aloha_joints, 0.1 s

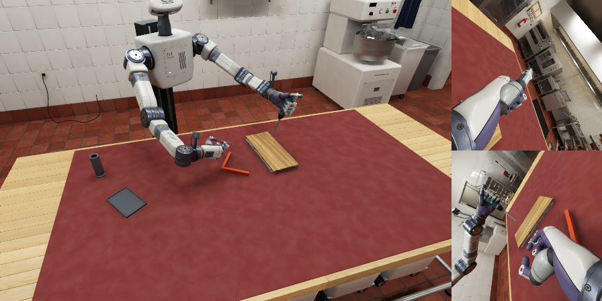R joints 52 18 -7 35 92 -95 8, 637 -169 120, -53 85 -7, 82 49 -30, 6, tips 17 32 106, 18 62 108, 6 43 74, -10 40 66, -22 39 59. L joints 57 20 -47 68 6 -24 144, 828 80 263, 61 -79 4, -78 -59 20, 0, tips 66 -95 79, 22 -44 77, 5 -41 75, -11 -39 74, -29 -45 76. Torso joints 629. Base. Camera 1396 -901 833, -56 57 -59, 72 70 0
[1.003, 0.344, -0.829, 1.194, 0.105, -0.422, 2.505, 0.00, 0.066, -0.095, 0.079, 0.022, -0.044, 0.077, 0.005, -0.041, 0.075, -0.011, -0.039, 0.074, -0.029, -0.045, 0.076, 0.905, 0.306, -0.117, 0.616, 1.607, -1.664, 0.139, 0.06, 0.017, 0.032, 0.106, 0.018, 0.062, 0.108, 0.006, 0.043, 0.074, -0.010, 0.040, 0.066, -0.022, 0.039, 0.059, 0.629, 0.000, 0.000, 0.000]

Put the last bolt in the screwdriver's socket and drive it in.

[0.972, 0.330, -0.782, 1.284, -0.048, -0.444, 2.477, 0.00, 0.064, -0.096, 0.080, 0.022, -0.045, 0.073, 0.005, -0.043, 0.071, -0.011, -0.040, 0.071, -0.029, -0.045, 0.075, 0.904, 0.306, -0.116, 0.619, 1.607, -1.664, 0.140, 0.06, 0.017, 0.032, 0.106, 0.017, 0.062, 0.108, 0.006, 0.043, 0.074, -0.010, 0.040, 0.066, -0.021, 0.039, 0.060, 0.629, 0.000, 0.000, 0.000]
